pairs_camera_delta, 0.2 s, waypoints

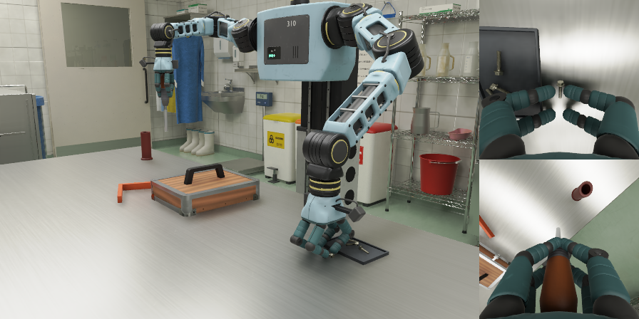R -278 -246 1569, 1 98 22, 10 -22 97, 0, tips 20 -3 130, 19 7 130, -19 5 130, -19 -7 130. L 166 195 842, 1 98 21, -80 13 -58, 9, tips 19 13 109, 19 -12 108, -19 -12 108, -19 13 109. Base. Camera 366, -1 -98 -22

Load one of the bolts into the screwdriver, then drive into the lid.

R: position x=+0 y=-1 z=-1 thumb thumb_x=-2 thumb_y=+22 thumb_z=-16 index index_x=+0 index_y=-34 index_z=-25 middle middle_x=+0 middle_y=-32 middle_z=-25 ring ring_x=+0 ring_y=+32 ring_z=-24 | L: position x=+1 y=+3 z=+1 grip=+1 thumb thumb_x=+0 thumb_y=-1 thumb_z=+0 index index_x=+0 index_y=-1 index_z=+2 middle middle_x=+0 middle_y=+0 middle_z=+1 ring ring_x=+0 ring_y=-1 ring_z=+0 | base forward=+0 left=+0 turn_left=+0.0
